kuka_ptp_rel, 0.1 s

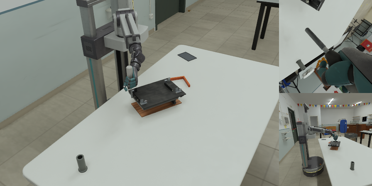R joints 45 83 56 -57 -31 -39, 452 -584 251, -33 -93 -19, 88 -23 -41, 0, tips 36 65 101, 19 31 73, 5 29 74, -9 26 68, -21 27 68. Torso joints 675. Base. Camera 1296 -1575 1103, -49 66 -57, 82 56 -4

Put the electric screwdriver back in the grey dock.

SET_base({forward -2.0, left -25.5, turn_left 0.00})
